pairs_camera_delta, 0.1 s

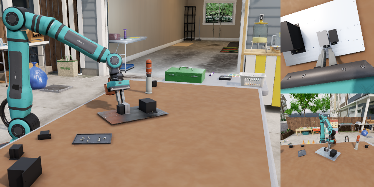R -97 54 1543, 17 98 -7, -88 12 -46, 10. Camera 475, 0 -97 -25

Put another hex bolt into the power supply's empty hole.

position x=-7 y=-28 z=-8 rotation rx=+1.3 ry=+6.0 rz=+1.9
